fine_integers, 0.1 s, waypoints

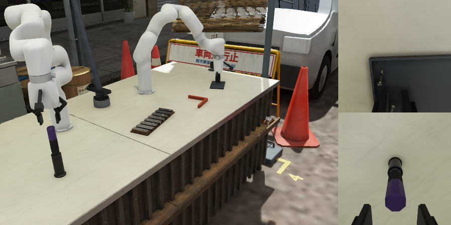R 435 -587 257, 0 0 -100, -68 -73 0, 54. L 374 750 36, 0 0 -100, 40 -92 0, 15. Camera 1492 -1143 757, -58 70 -41, 78 63 -3
43506,-58703,25715,-29210,11467,32,5363,37382,74992,3596,-30758,-6386,-3,1525

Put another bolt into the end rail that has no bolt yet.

43481,-58721,25779,-29323,11300,-12,5362,37210,74768,3762,-31268,-3036,9,1550
